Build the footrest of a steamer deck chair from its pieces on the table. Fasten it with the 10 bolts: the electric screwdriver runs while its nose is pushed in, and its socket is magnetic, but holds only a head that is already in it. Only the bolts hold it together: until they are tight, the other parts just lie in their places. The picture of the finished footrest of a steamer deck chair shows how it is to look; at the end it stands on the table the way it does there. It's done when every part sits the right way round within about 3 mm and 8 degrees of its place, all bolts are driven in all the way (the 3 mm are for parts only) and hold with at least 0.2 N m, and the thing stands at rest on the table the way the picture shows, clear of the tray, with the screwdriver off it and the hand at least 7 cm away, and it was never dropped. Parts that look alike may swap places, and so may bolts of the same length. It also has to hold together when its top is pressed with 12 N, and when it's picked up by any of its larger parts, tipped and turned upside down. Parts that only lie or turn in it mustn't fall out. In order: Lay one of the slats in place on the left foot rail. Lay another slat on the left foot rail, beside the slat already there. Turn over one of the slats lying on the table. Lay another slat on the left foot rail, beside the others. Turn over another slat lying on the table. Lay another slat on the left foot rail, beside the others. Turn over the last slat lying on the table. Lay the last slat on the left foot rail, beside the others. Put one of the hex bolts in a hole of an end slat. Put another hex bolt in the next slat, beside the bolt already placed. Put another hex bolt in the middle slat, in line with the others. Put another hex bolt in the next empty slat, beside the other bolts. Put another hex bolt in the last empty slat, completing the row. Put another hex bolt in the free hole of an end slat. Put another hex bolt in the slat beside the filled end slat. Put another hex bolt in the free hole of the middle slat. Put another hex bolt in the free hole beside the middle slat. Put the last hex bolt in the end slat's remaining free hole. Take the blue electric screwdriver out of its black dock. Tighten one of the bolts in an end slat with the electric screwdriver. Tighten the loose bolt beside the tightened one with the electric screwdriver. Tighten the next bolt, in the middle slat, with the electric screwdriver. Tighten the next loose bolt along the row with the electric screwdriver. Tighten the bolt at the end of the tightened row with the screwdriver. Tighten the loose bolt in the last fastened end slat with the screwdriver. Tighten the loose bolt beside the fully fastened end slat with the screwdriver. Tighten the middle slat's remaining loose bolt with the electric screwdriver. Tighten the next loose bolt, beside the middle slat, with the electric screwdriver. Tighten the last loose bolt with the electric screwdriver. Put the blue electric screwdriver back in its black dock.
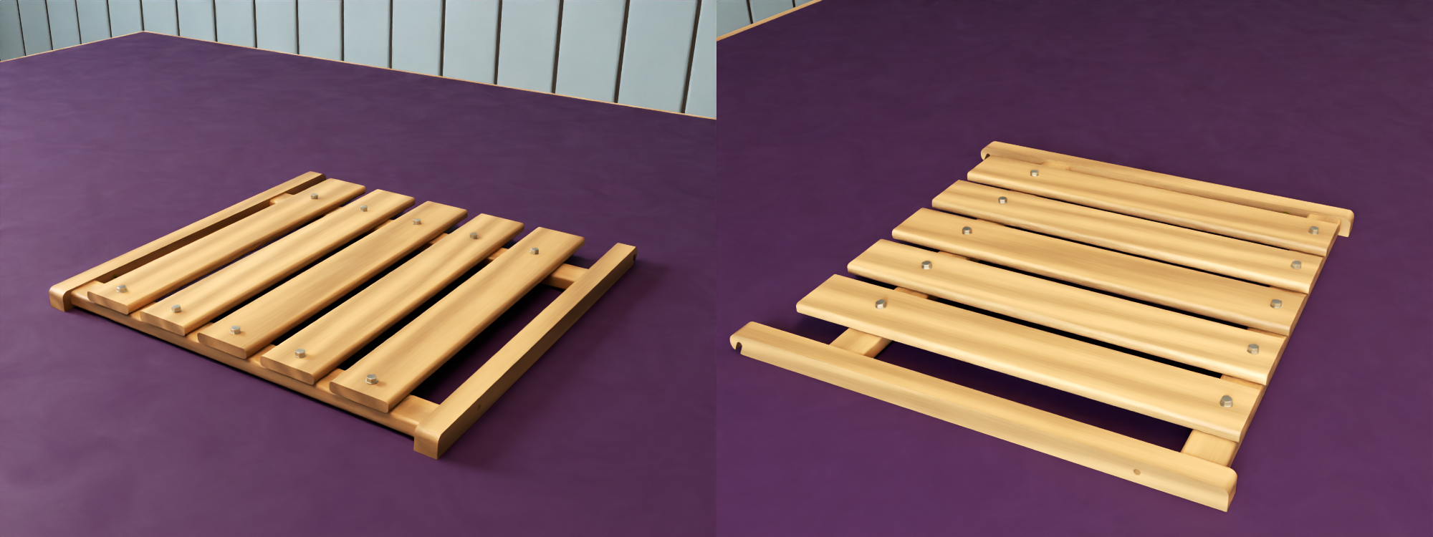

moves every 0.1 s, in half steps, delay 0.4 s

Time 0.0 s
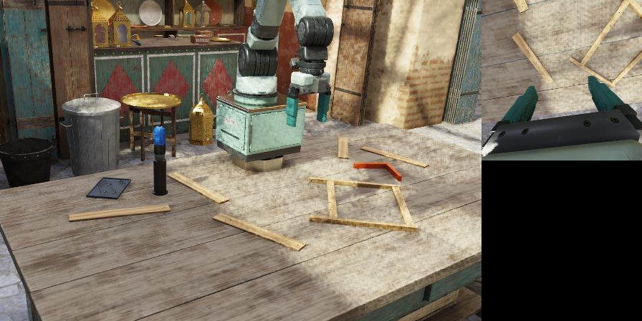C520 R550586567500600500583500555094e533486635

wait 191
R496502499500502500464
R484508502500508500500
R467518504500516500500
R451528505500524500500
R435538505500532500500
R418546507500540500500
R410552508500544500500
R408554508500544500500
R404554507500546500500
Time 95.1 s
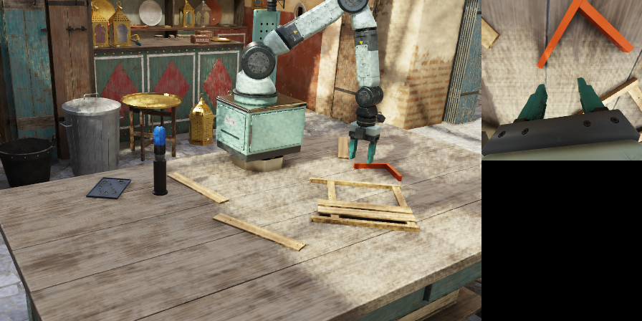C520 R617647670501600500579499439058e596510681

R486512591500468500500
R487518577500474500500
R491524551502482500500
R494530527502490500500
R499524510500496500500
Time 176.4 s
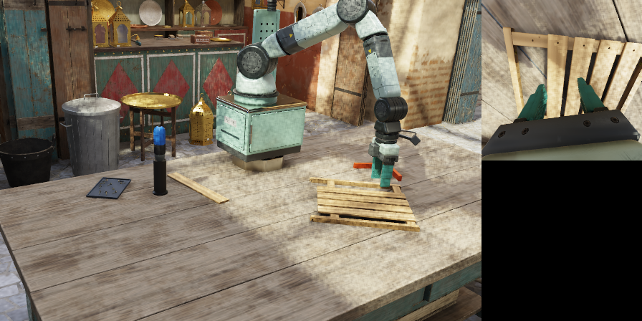C520 R616643609501600500519500402058e593517648

R389506487500444502500
R387506487502444502500
R387504487502444500500
R387504489500444500500
R387506489500444500500
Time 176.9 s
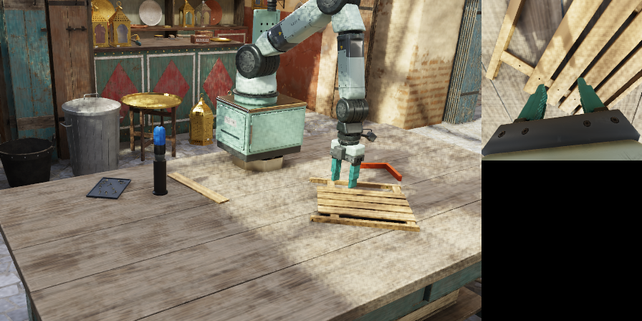C520 R587644606500600500565500424058e575509631

R388506489500444500500
R393504487500444502500
R390504489500444502500
R388504489500444500500
R390504489500446500500
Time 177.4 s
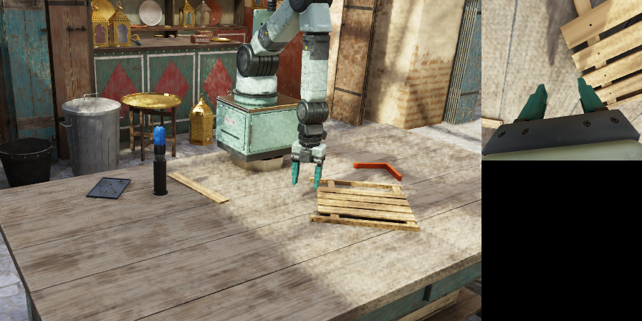C520 R557646603501600500594500466058e553507617

R388504489500444502500
R388506489500444502500
R387506487500444500500
R391506487500448500500
R403510489500452500500
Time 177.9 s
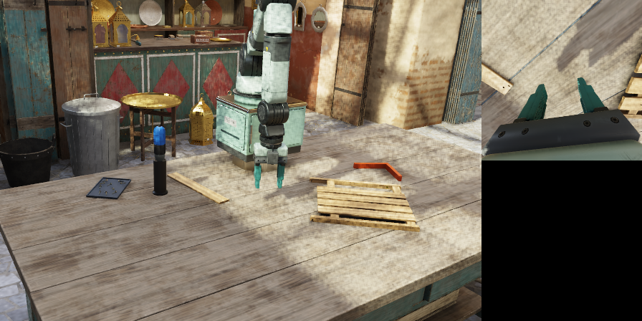C520 R528647600500600500599500516058e529507610

R422518491500462500500
R450526495500476500500
R472530498498486502500
R490526501
R498518500
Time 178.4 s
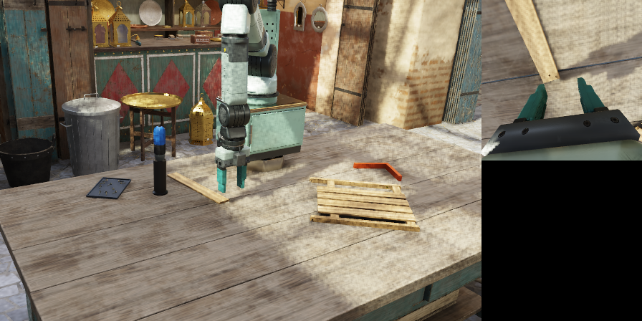C520 R501649597500600500580499559058e502509610

R500510500
hold
R500502500
hold
hold
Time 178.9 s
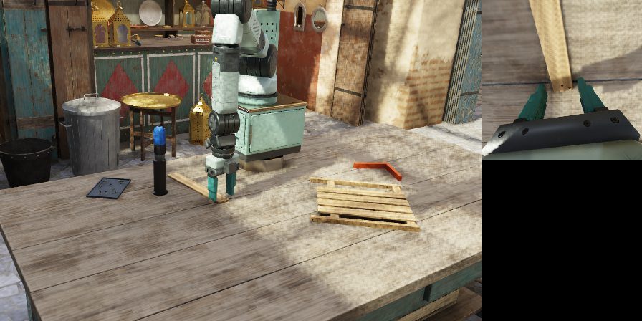C520 R495655597500600500575500566058e498515607

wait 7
R500500500500500500494
R502502498
R504504499
R505506497
R503506496
R502506498
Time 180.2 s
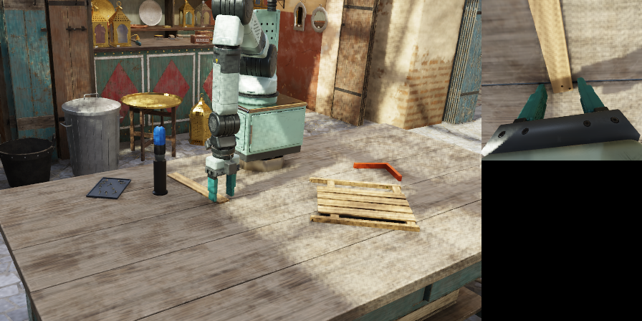C520 R495656597500600500575501566058e498516607

R500506500
R500506500
R500506500
R500508500
R500508500
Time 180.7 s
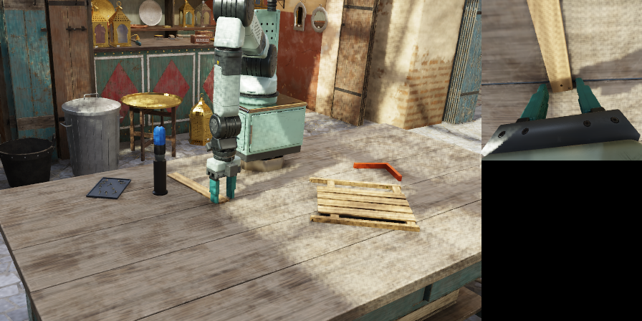C520 R496657596500600500575501566052e499517605

R502508500
R500506500
R500500500
R500500500500500500500
hold
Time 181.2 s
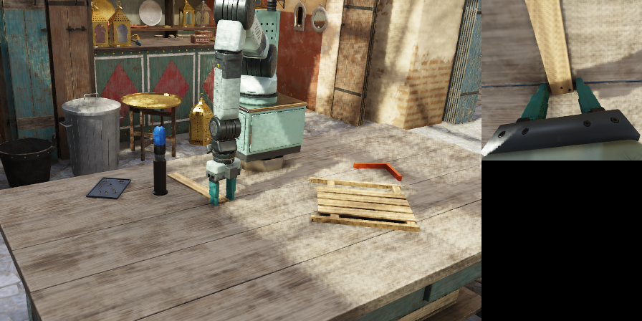C520 R496659596500600500575500566052e500519604

hold
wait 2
R500500500500500500494
hold
R500500500500500500494
hold
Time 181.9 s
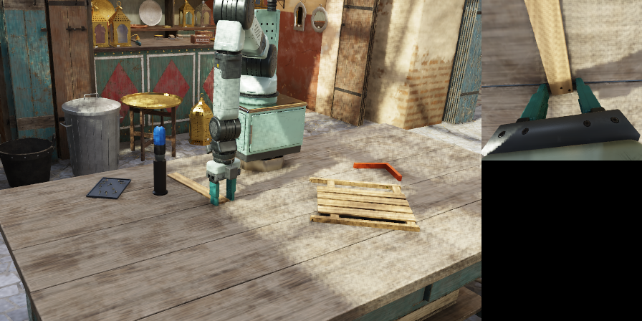C520 R496659596500600500575500566052e499519604

R500500500500500500494
hold
R500500500500500500494
hold
hold
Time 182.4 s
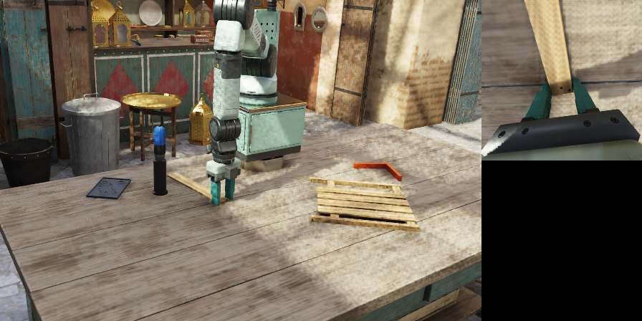C520 R496659596500600500575500566039e499519604

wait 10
R500494498
R503478496498500498500
R507458495495500495500
R512436489489502490500
R519420480486502486500
R528408470480502481500
R538400461475502476500
R547402452471502474500
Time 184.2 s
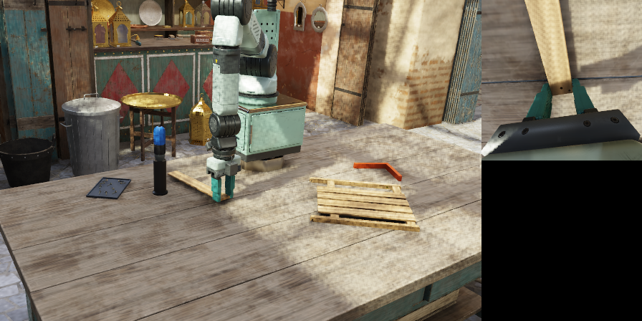C520 R497655596502600498575500566039e497515608

R552406443469502474500
R559414437469502474500
R564418434468502471500
R570424429469502474500
R575430423471504474500
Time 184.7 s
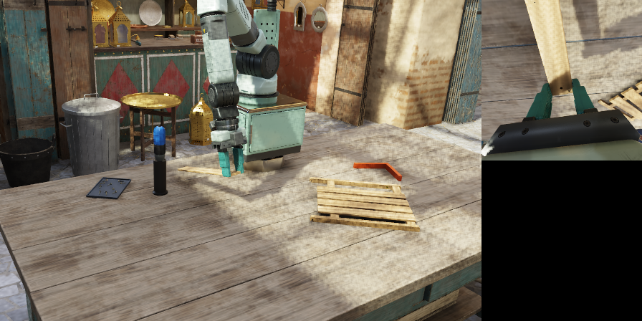C520 R505631587518596479576500565039e482500629

R577438424473504476500
R578442420471504478500
R577446422472504480500
R578446420473504478500
R580448420473502478500
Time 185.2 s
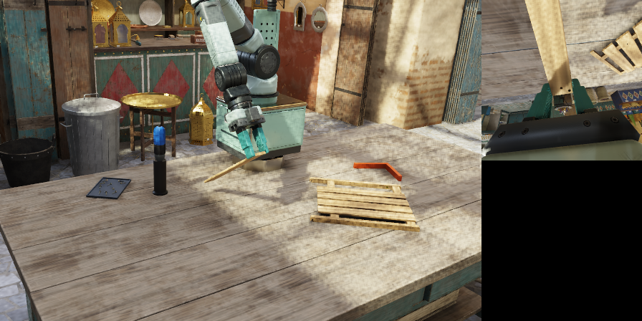C520 R522610570538580454578500563039e474498638

R577452422473502478500
R580458420471504478500
R580466420471504478500
R578474420470504480500
R578478418469504478500
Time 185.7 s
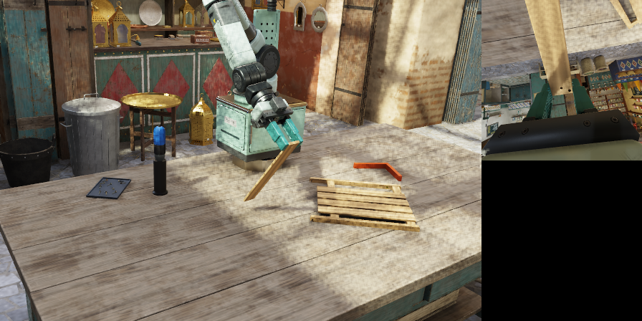C520 R542596549550558435580500561039e481500629

R580480416465506475500
R575484423461506473500
R570496433454504469500
R549512452448502467500
R527526481446502464500
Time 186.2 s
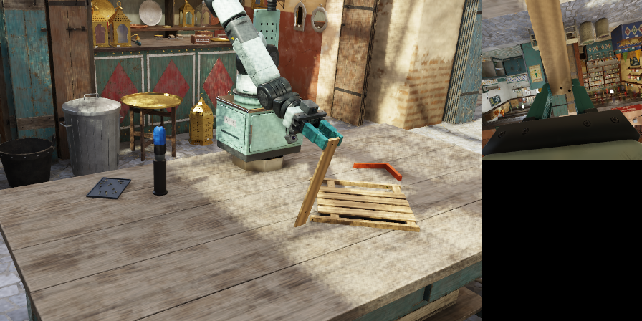C520 R563587527556528422581500558039e490511613

R498534518458502470500e500632470
R468542556476500483500
R447540580495500495500
R439538591505500505500
R441536591511500510500
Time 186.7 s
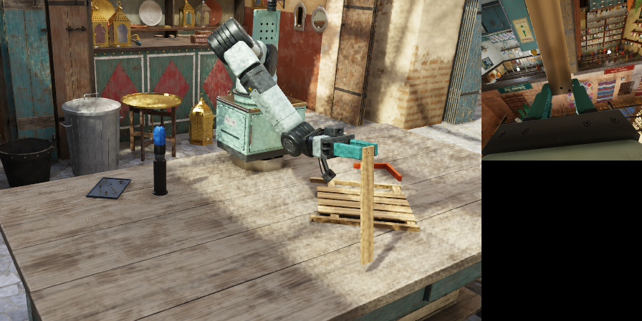C520 R578586513555478419583500556039e498543595

R441538589520500515500
R439542589532498520500e444442539
R439548589545498528500
R442554587554500536500
R446558583557500540500
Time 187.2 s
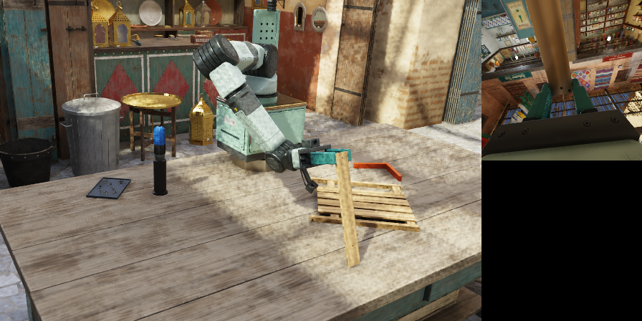C520 R566596532553471420583500555040e487550597

R449558578559500540500
R452560574559500538500
R454560568559500538500
R457560563559500538500
R459564561559500540500
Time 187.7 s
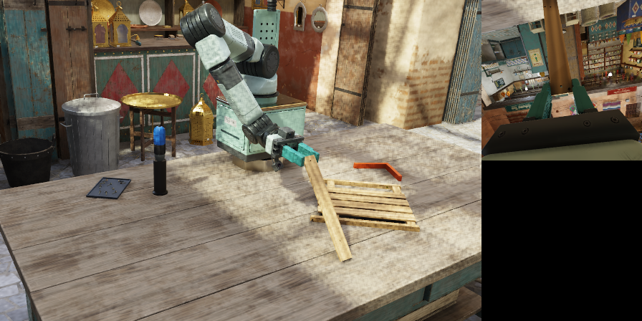C520 R551608554555516418583500555039e479528608

R462568559559500540500
R464574558559500538500
R464584556559500538500
R467588550555500538500
R472588541550500535500
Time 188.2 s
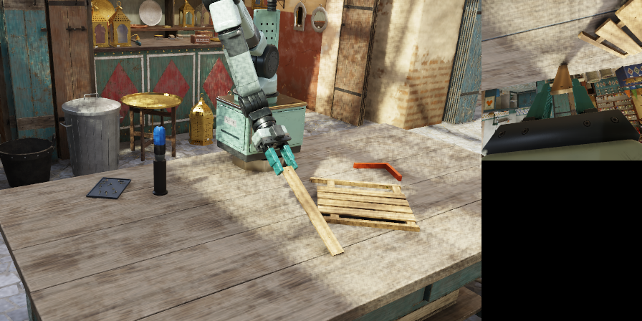C520 R540624571540570440583500555040e491506617

R478584531541500528500
R485570522530500520500
R492552513520500515500
R497534508513500510500
R497520504507500505500
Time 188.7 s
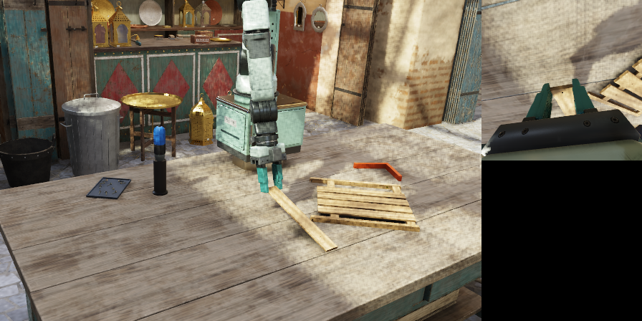C520 R531645584512598482583500555040e515508609

R498510502504500503500
R500508502502500502517
hold
R500502500502500500500
hold
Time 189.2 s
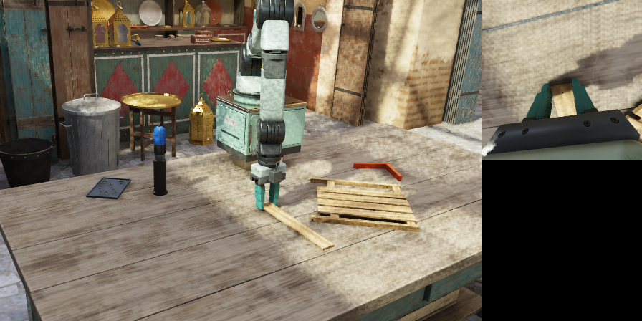C520 R529658588501600499584500555040e527518602

hold
hold
R503498496500500500496
R510496487
R518496474
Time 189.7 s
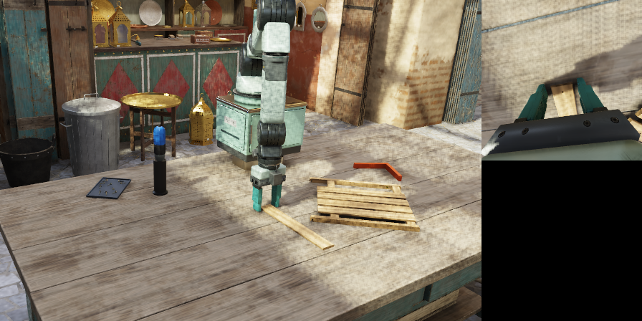C520 R529659588500600500584500555057e528519602

R525498463
R528498457
R523498465
R518500470
R513500480
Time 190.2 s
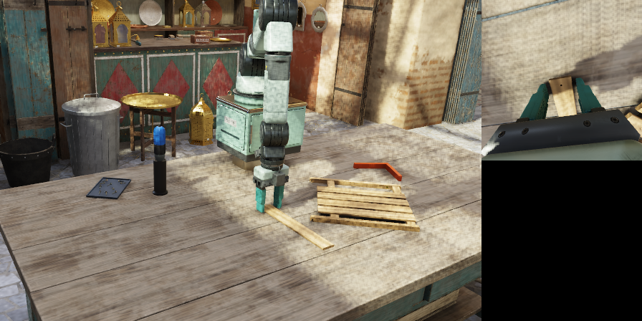C520 R532658584500600500584500555053e529519602

R508500489
R503500494
hold
hold
hold
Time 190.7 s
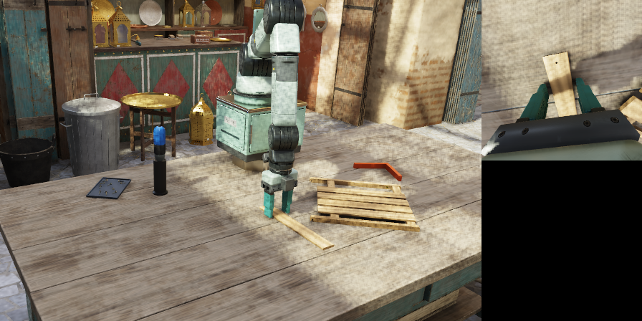C520 R537658576500600500584500555053e533521601

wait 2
R500504500
R500506500
R500508500
R500506500
R500506500
R500500500500500500491
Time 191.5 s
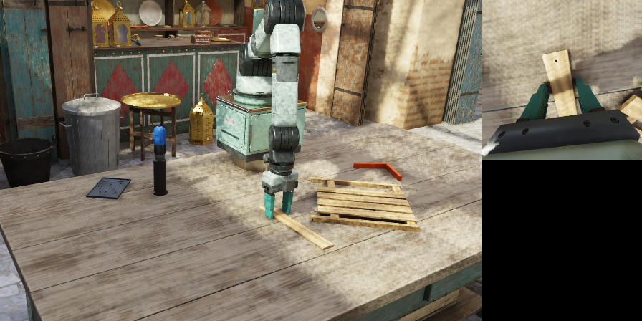C520 R537658576500600500584500555053e533522601

hold
hold
hold
R500500500500500500491
R500500500
R500500500500500500491
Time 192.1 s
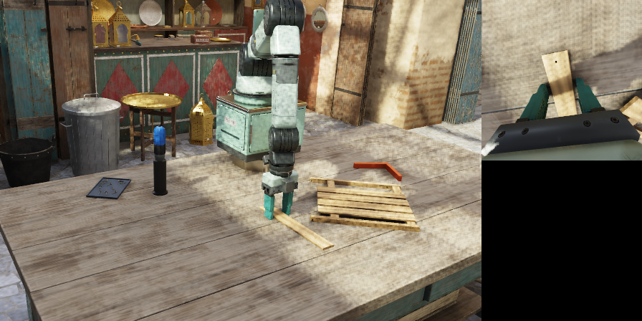C520 R537659576500600500584500555052e533523600

hold
hold
hold
hold
hold
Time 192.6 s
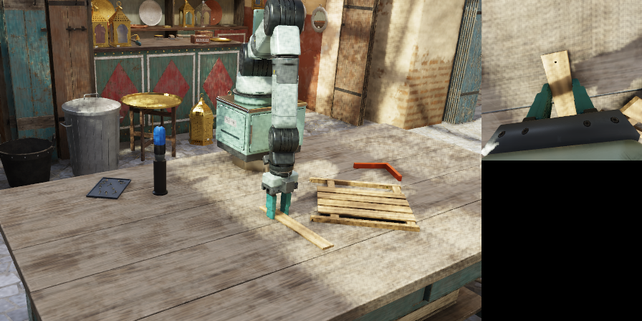C520 R537659576500600500584500555039e533523600

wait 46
R500494500
R502480500
R509464505500506500500
R521452511500516500500
R536454519500528500500
R553470527500538500500
R564486533500546500500
R570494538500550500500
R570494538500550500500
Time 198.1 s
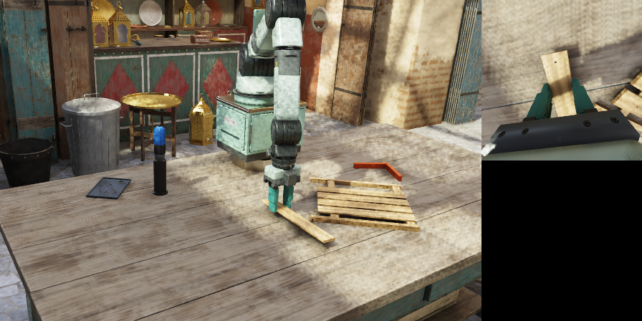C520 R539653577500600500586500550039e535517604

R566496537500548500500
R568496537500548500500
R568496537500548500500
R568496537500550500500
R568494537500550498500
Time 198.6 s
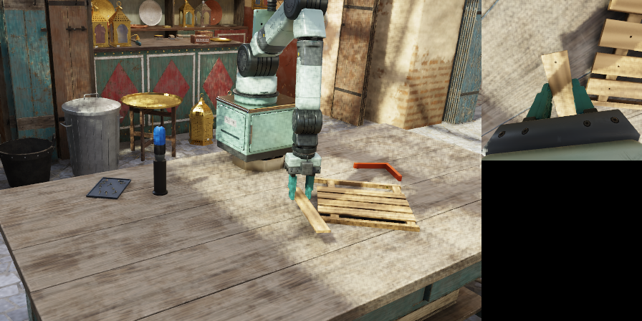C520 R555648586500600500599500512039e550512612

R568494536500548498500
R568496536500548500500
R566498537500548500500
R567500539500550500500
R568502537500550500500
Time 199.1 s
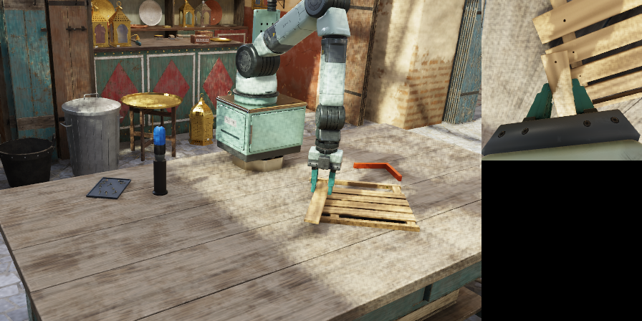C520 R572647595500600500595500467039e566511622

R570502538498550500500
R570500538498550500500
R568502536500548500500
R566502535500548500500
R568500537500550500500
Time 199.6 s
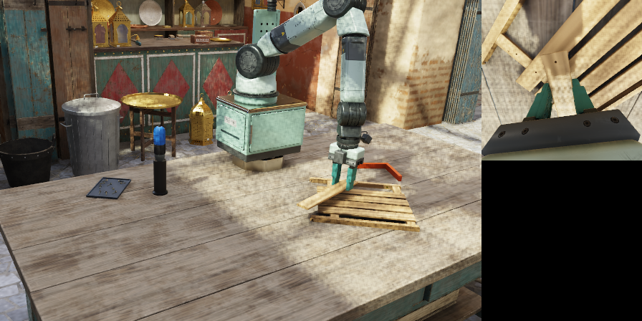C520 R590646605500600500571500430039e582513636

R566500537500548500500
R566500535500548500500
R564502535500546500500
R556506530500540500500
R547512527500534500500
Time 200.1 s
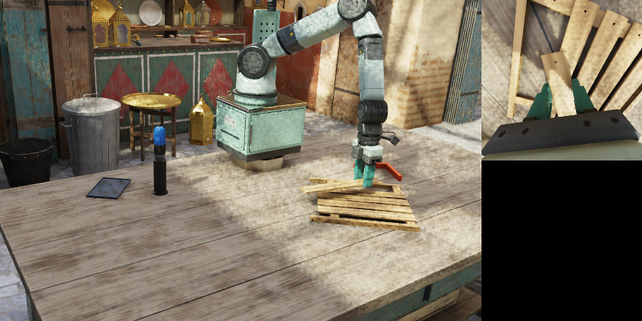C520 R608647615500600500533500405039e595517654

R532518518500526500500
R522520513500516500500
R510518503
R502514500500502500500
R500510500
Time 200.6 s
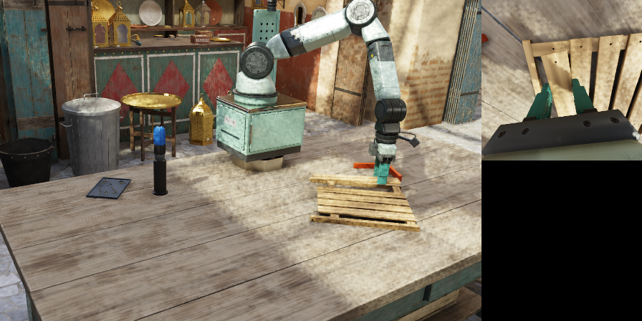C520 R623648623500600500495500400039e603524668

hold
R500502500
hold
hold
hold
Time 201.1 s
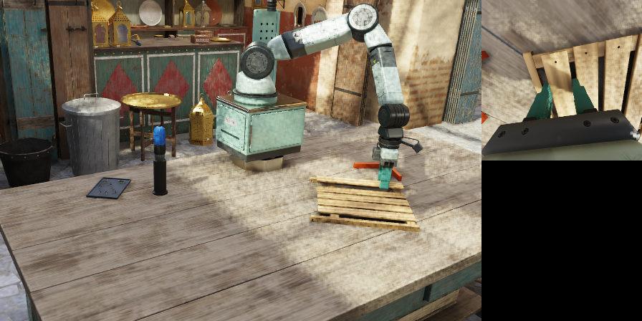C520 R626652625500600500487500401039e605529669

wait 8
R500502500
R502506500
R502508500500500498500
R502508500
R500508498
R500508498
R500508500
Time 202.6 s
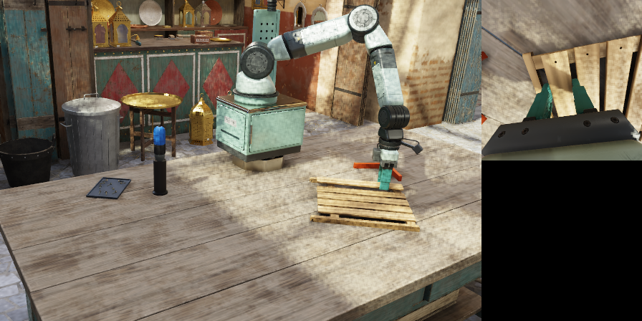C520 R626653625500600500487500401039e605529669

R500506500
R500506500
R500506500
R500506500498498498500
R500506500498496498500
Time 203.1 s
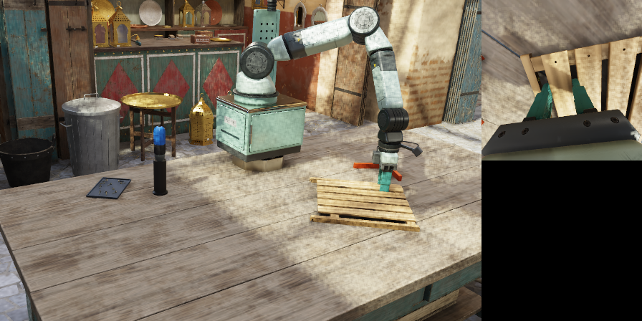C520 R627655625501600500487500401039e606531668

R500504500500498500500
R500504500500502500500
R502504500500504500500
R502502502500504500500
R502502502500502500500
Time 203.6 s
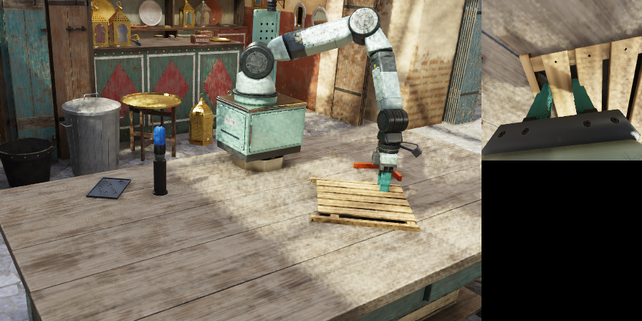C520 R627656625501600500487500401039e606531668

R500502502500500500500
hold
hold
hold
hold
hold
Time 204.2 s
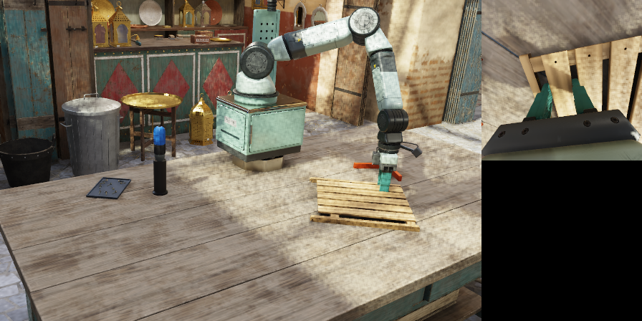C520 R627656625501600499487499401039e606531668

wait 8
R500500502502500500514
R500500502502500500503
R504500501
R515498496
R529496496
R541494496
R543488494
R531476496
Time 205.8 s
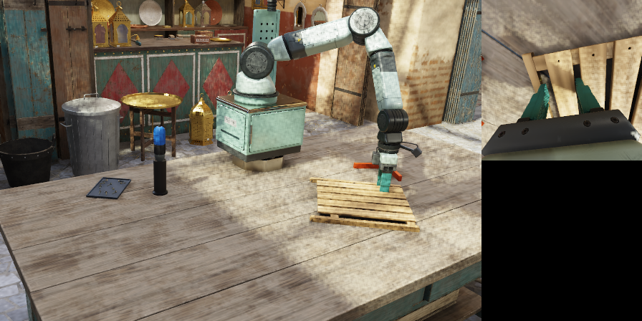C520 R627656625501600500487500401047e606531668

R514466498
R506466499
R500476498500500500520
R500486500
R500494500
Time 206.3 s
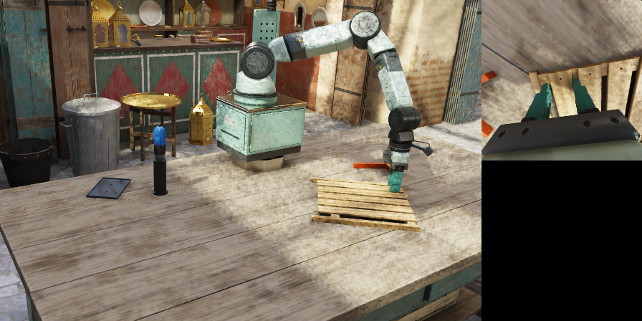C520 R635653624500600500487500401042e607534671

R500498500
hold
hold
hold
hold
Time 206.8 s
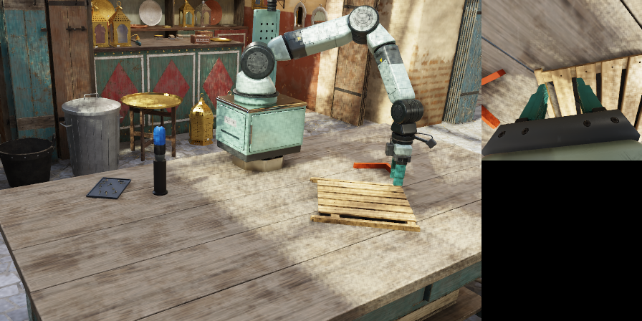C520 R636648624501600500487500401061e606530672

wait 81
R500498500500500500491
R496488497500498500500
R491474493500496500500
R474466480500490500500
R456464466500482500491e481464479
R438466449500474500500
R426468439500468500491
R418468432500466500500
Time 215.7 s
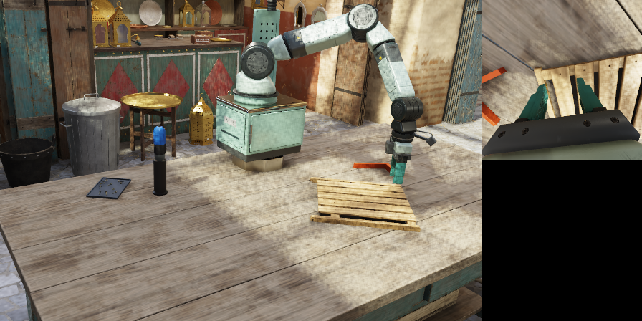C520 R635645623501600500488500401053e605528672

R416466432500466500495
R420468433500466502500
R417466430500466502500
R418468432500466500500
R416468432500466500500
